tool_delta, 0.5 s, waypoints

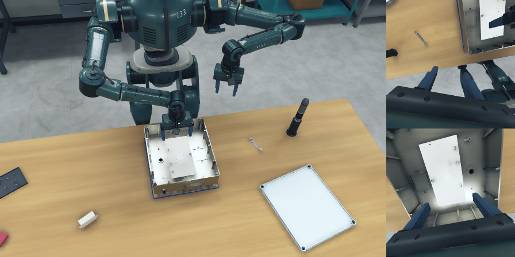R -21 1086 813, 0 100 0, -97 0 -23, 101. L 175 954 946, 0 100 0, -97 0 23, 60. Base. Camera 1978, 3 79 62, 100 -4 0

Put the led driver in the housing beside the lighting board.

R477556450500499487463 L500500500 B500500500
